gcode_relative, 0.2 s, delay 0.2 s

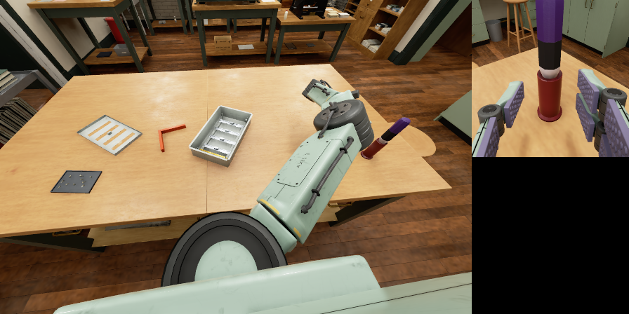R 619 -581 891, -61 -73 -31, -76 65 0, 53. Base. Head -8 54. Camera 229 -10 1325, 58 -8 -81, -14 -99 0

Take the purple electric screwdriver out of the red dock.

G91 G1 X-16.0 Y-19.9 Z2.1 A0.0 B0.0 C-1.2 S53.6
